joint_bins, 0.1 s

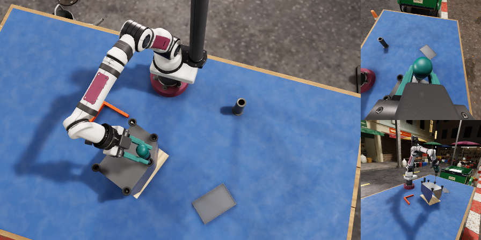R joints 13 23 77 1 112 -146, 406 63 347, -4 64 -77, 100 6 0, 34. Camera 560 228 1307, -29 -10 -95, -29 96 -1

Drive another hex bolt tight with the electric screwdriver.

128 128 128 128 128 128 77
